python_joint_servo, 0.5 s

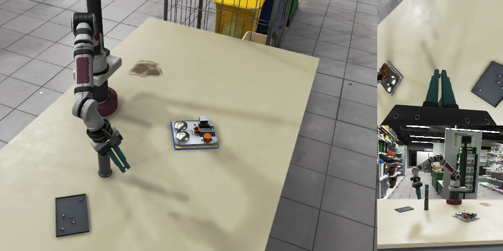R joints 60 45 75 8 70 119, 338 -386 903, 37 16 -92, -46 -82 -33, 6. Camera 786 -1160 1820, -24 73 -64, 93 36 7
arm.servo_j([1.042, 0.787, 1.311, 0.140, 1.224, 2.070])
arm.gripper.move(0.006)

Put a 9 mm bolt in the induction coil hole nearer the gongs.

arm.servo_j([0.927, 0.644, 1.686, 0.642, 0.985, 1.581])
arm.gripper.move(0.000)
